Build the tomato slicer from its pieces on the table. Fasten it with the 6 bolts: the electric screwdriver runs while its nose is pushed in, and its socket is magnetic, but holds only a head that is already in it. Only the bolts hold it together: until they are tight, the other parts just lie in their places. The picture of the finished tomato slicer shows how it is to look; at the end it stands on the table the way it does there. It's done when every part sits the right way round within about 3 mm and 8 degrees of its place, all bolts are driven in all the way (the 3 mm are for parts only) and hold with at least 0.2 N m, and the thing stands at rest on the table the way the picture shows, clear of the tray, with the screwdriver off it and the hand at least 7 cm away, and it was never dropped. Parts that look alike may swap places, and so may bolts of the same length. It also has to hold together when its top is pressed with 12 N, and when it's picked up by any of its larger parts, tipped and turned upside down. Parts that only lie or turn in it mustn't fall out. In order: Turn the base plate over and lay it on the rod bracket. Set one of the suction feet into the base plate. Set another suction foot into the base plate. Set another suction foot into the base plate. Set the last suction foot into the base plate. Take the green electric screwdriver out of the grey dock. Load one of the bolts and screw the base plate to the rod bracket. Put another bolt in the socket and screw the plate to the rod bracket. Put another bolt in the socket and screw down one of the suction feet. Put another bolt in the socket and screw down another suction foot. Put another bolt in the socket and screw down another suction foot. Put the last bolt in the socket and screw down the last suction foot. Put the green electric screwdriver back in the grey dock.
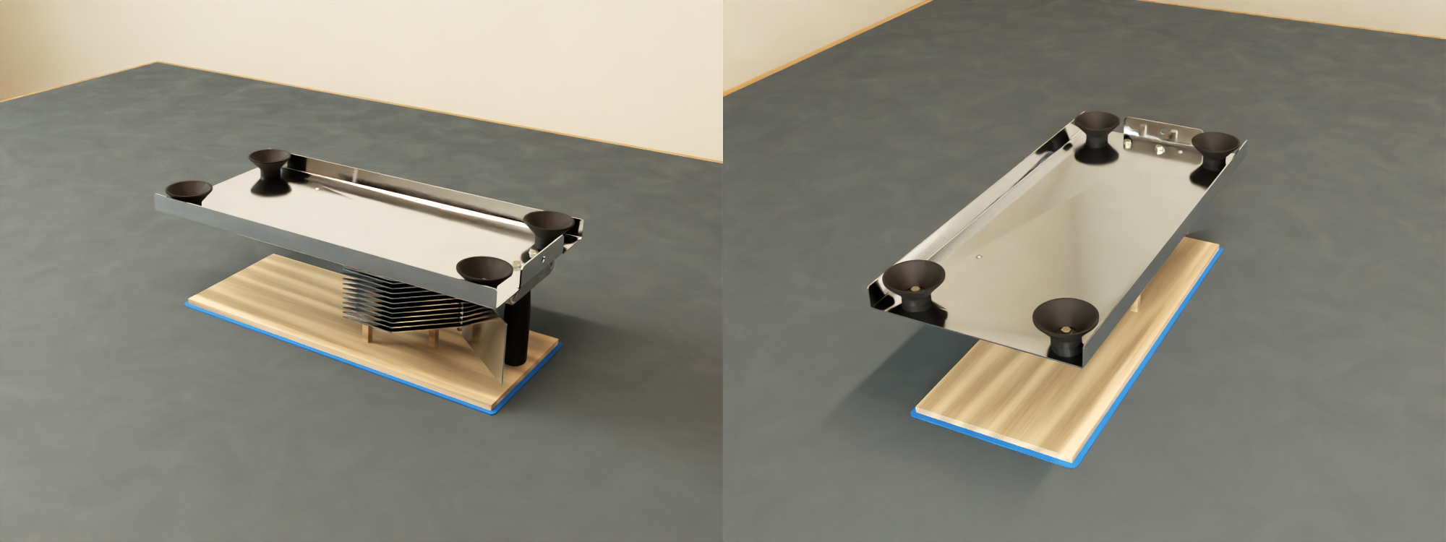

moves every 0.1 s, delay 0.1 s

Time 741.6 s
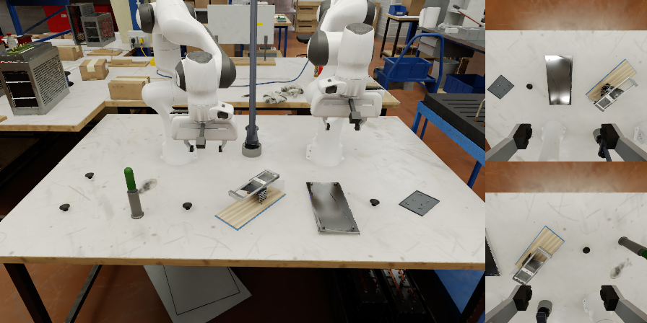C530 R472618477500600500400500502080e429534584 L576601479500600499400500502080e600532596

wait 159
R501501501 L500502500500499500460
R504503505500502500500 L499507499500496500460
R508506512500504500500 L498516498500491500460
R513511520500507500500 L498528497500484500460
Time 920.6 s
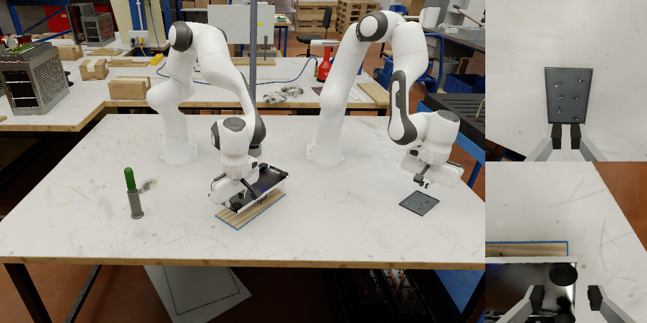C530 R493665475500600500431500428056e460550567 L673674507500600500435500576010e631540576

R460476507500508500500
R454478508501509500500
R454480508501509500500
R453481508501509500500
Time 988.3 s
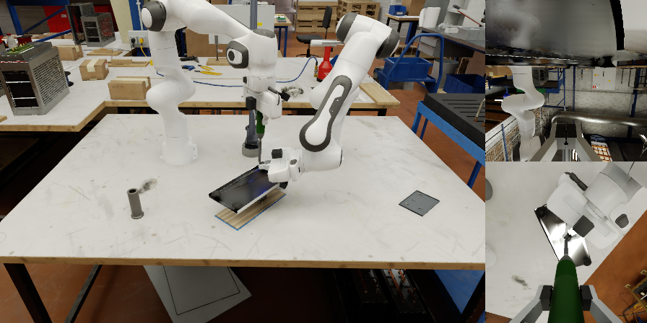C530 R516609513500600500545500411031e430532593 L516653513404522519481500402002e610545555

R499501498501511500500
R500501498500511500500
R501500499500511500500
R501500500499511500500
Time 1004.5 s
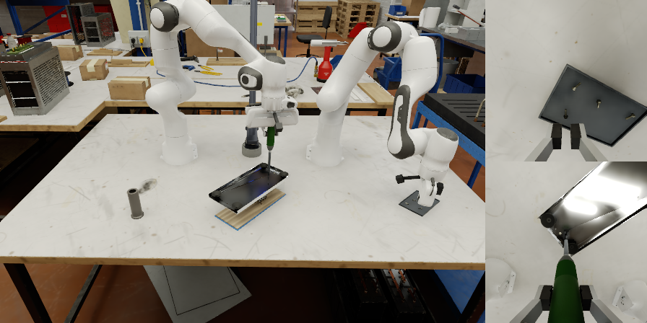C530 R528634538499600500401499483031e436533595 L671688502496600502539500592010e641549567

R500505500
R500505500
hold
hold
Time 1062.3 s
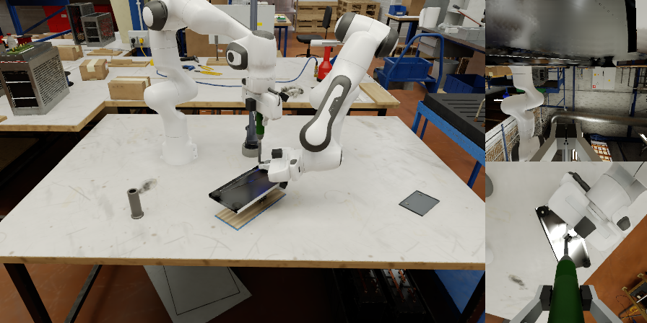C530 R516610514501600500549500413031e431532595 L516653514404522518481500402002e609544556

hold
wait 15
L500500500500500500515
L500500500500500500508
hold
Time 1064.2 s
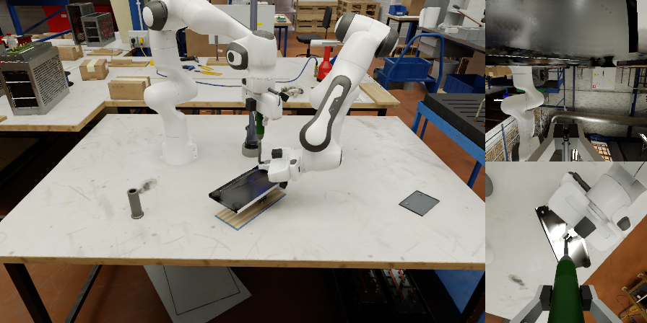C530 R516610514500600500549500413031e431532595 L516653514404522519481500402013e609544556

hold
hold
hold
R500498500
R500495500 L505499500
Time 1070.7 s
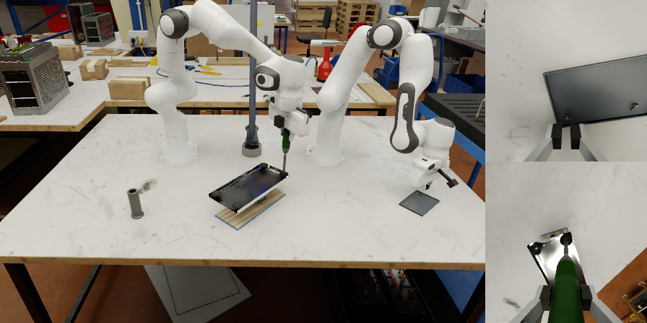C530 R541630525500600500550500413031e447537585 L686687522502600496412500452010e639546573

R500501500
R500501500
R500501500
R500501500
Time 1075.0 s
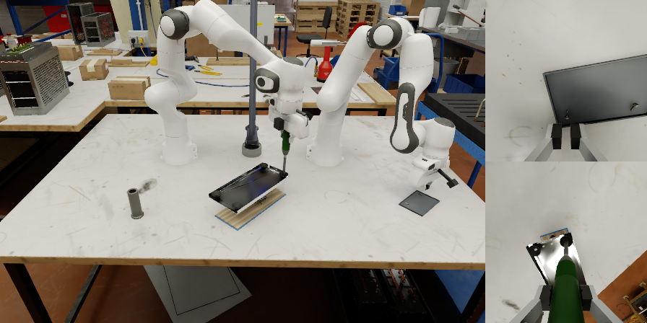C530 R542632525500600501550501413031e447538584 L686687522502600496412500452010e639546573

hold
R500501499
hold
hold
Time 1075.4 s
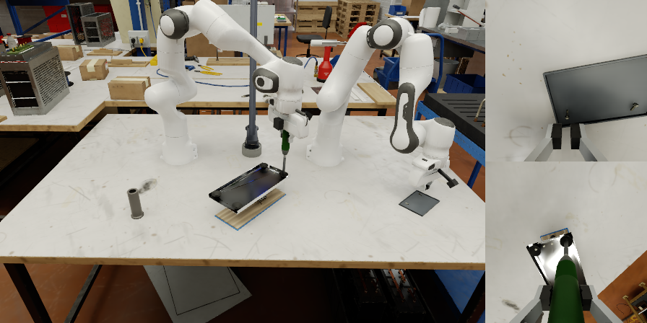C530 R541632525500600501550501413031e447538585 L686687522502600496412500452010e639546573

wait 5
R500500500
R500499499
R500499500
R499499501
R500499502
R502499501
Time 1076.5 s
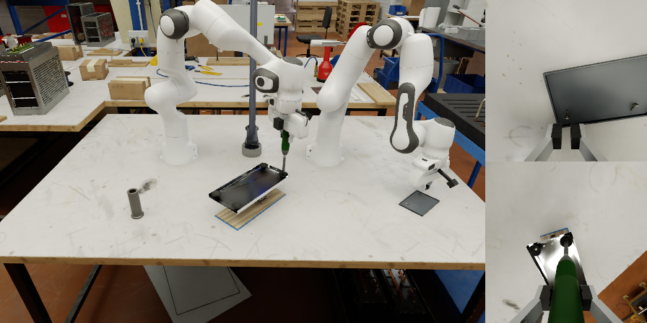C530 R541632525500600501550501413031e447538585 L686687522502600496412500452010e639546573

R502499499
R499500498
R498500499
R500500502
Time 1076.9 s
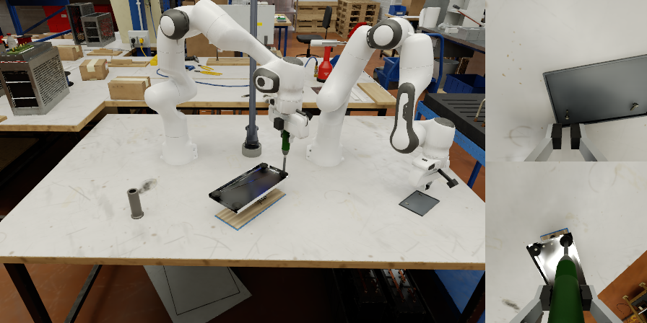C530 R541632525500600501550501413031e447538585 L686687522502600496412500452010e639546573

R501500502
R502500499
R500500498
R498500499
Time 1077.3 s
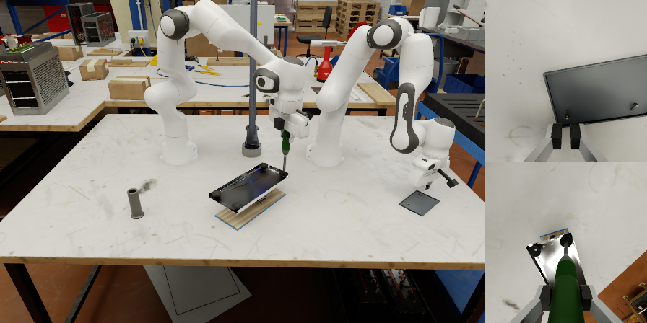C530 R542632525500600501550501413031e447538585 L686687522502600496412500452010e639546573

R499500501
R501500501
hold
R500500500
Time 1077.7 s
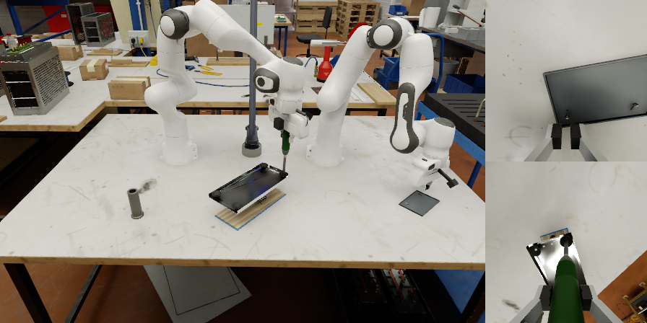C530 R541632525500600501550501413031e447538585 L686687522502600496412500452010e639546573

hold
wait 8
R500499499
R500498499
R501498499
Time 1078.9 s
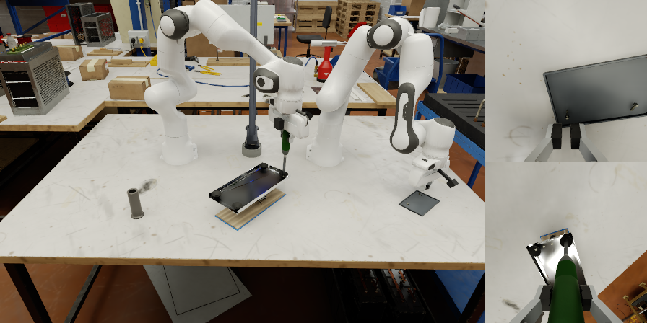C530 R541632525500600501550501413031e447538585 L686687522502600496412500452010e639546573

hold
R501500501
hold
R499499502
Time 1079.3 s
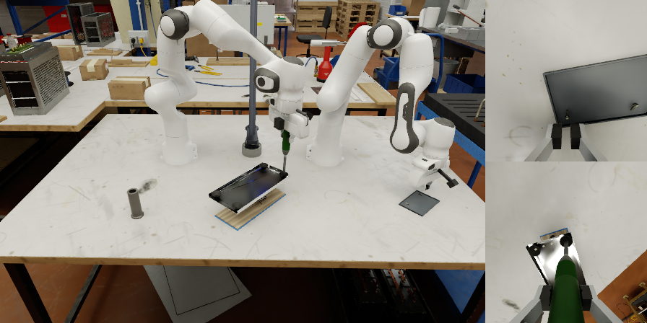C530 R542632525500600501550501413031e447538584 L686687522502600496412500452010e639546573

R498499501
R498499500
R498500498
R500499498
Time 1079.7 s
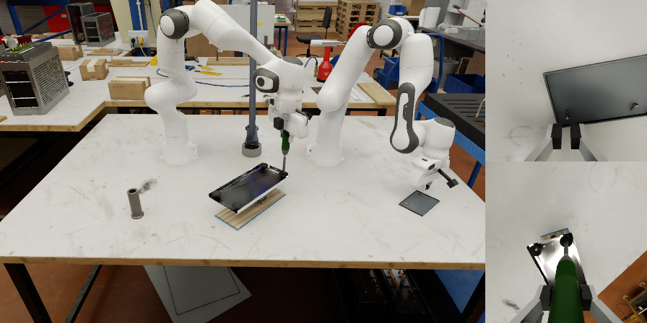C530 R541632525500600501550501413031e447537585 L686687522502600496412500452010e639546573

R501500498
R502499499
R502499500
R502500502
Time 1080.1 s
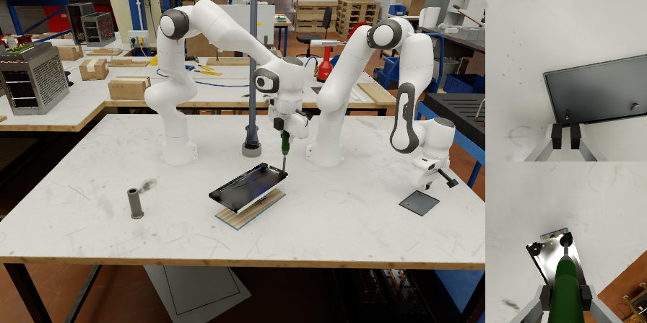C530 R541632524500600501550501413031e447538584 L686687522502600496412500452010e639546573

R501500502
R499500501
hold
hold
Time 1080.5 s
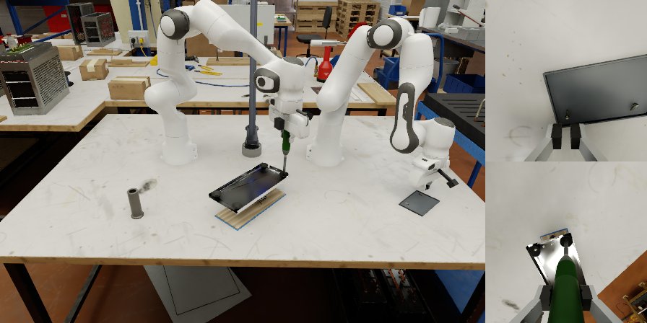C530 R542632525500600501550500413031e447538585 L686687522502600496412500452010e639546573

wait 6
R500499499
hold
hold
R500499501
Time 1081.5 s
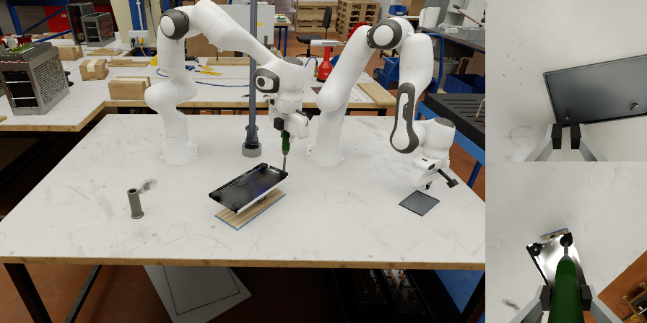C530 R541632525500600501550501413031e447538584 L686687522502600496412500452010e639546573

R501499501
R502500500
R500500499
R498500499
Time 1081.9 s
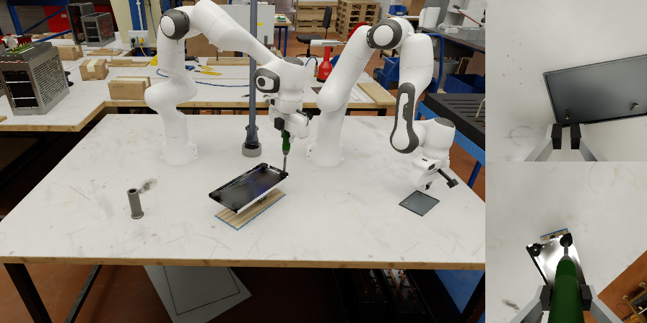C530 R542632525500600501550501413031e447538584 L686687522502600496412500452010e639546573

R499500500
R501500502
R502500501
R501499499
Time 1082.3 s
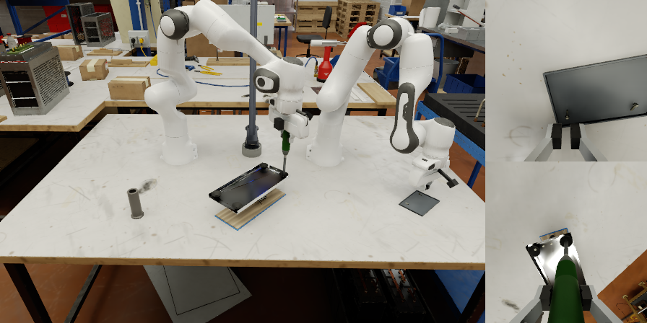C530 R542632525500600500550500413031e447538584 L686687522502600496412500452010e639546573

R499499499
R498499501
R500500502
R502500501
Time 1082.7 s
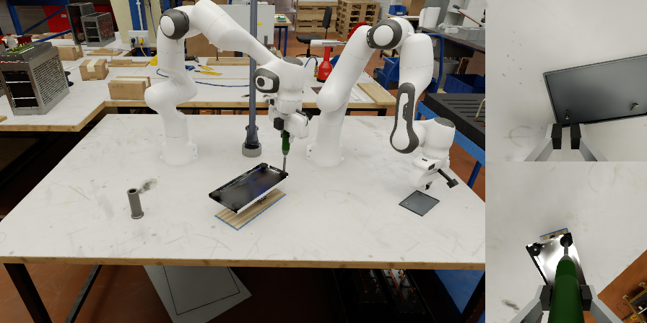C530 R541632525500600500550500413031e447538585 L686687522502600496412500452010e639546573

hold
hold
R499500500
hold
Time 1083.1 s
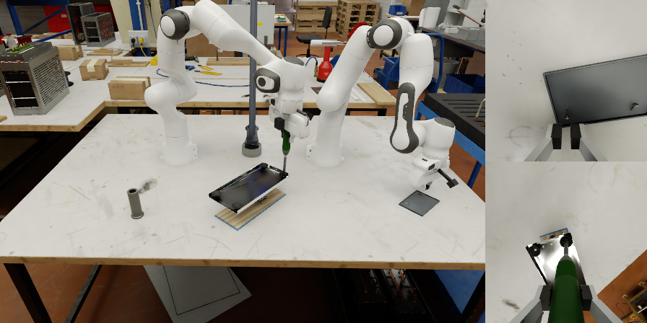C530 R542632525500600500550500413031e447538584 L686687522502600496412500452010e639546573

hold
hold
hold
hold
hold
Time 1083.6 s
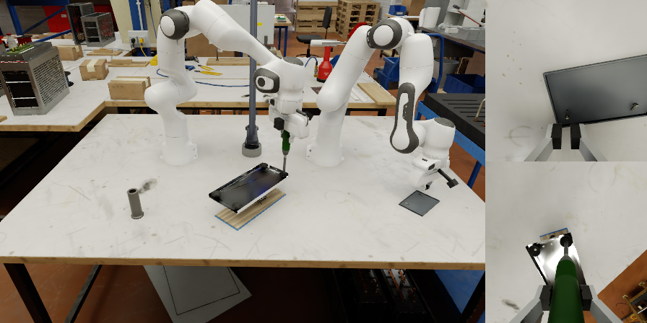C530 R542632525500600500550500413031e447538584 L686687522502600496412500452010e639546573

hold
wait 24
R500502501
R500504501
R500505501
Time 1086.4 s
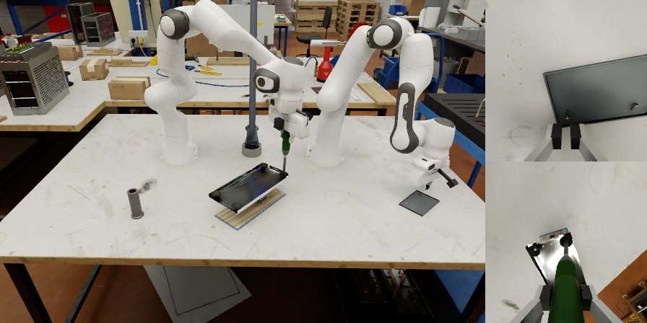C530 R542633525500600500550500413031e447538584 L686687522502600496412500452010e639546573

R500506501
hold
R500505501
R500506501
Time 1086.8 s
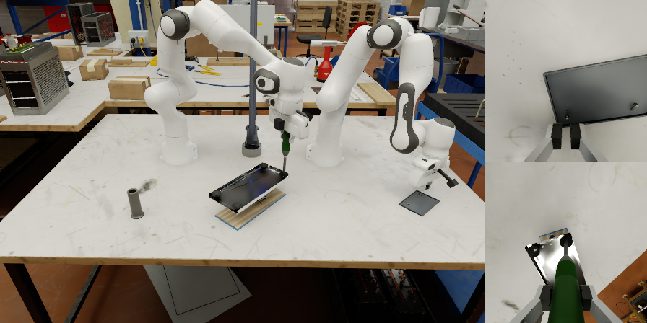C530 R542633525500600500550500413031e447538584 L686687522502600496412500452010e639546573

hold
R500506501
hold
R500506501
